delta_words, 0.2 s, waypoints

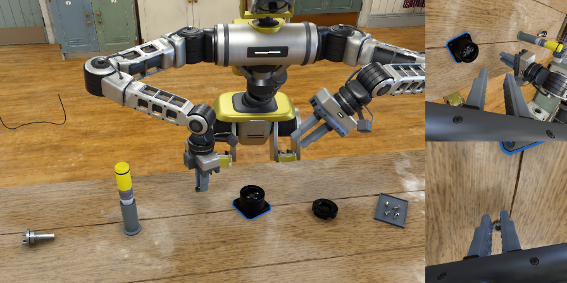R -31 698 810, -1 100 0, 47 0 -88, 13. L 209 520 769, -70 71 -5, -71 -70 -4, 23. Base. Camera 1535, 0 57 82, 100 0 0

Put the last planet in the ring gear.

R right 36 up 12 near 1 cw 22 close 5 L right 2 up 2 near 1 tipaway 0 B499500500
